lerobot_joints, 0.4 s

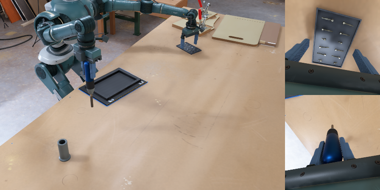R joints 115 45 -88 34 -97 116 -92, 525 -507 302, 0 -1 -100, 99 -17 0, 35. L joints 83 41 -83 32 -95 87 -33, 590 480 30, 0 1 -100, -42 -91 0, 110. Torso joints 266. Base. Camera 1247 -1395 991, -39 72 -58, 88 48 2
{"right_j1.pos": 115.3, "right_j2.pos": 44.7, "right_j3.pos": -88.2, "right_j4.pos": 34.5, "right_j5.pos": -96.6, "right_j6.pos": 115.8, "right_j7.pos": -91.6, "right_grip.pos": 32, "left_j1.pos": 83.4, "left_j2.pos": 40.5, "left_j3.pos": -83.0, "left_j4.pos": 32.4, "left_j5.pos": -95.1, "left_j6.pos": 87.3, "left_j7.pos": -32.9, "left_grip.pos": 100, "t1.pos": 265.6, "forward.pos": 0.0, "left.pos": 0.0, "turn_left.pos": 0.0}

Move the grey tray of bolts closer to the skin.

{"right_j1.pos": 115.4, "right_j2.pos": 44.7, "right_j3.pos": -88.2, "right_j4.pos": 34.5, "right_j5.pos": -96.6, "right_j6.pos": 115.9, "right_j7.pos": -91.6, "right_grip.pos": 0, "left_j1.pos": 81.7, "left_j2.pos": 39.8, "left_j3.pos": -82.7, "left_j4.pos": 30.5, "left_j5.pos": -94.6, "left_j6.pos": 85.5, "left_j7.pos": -34.1, "left_grip.pos": 100, "t1.pos": 265.7, "forward.pos": 0.0, "left.pos": -0.1, "turn_left.pos": 0.0}
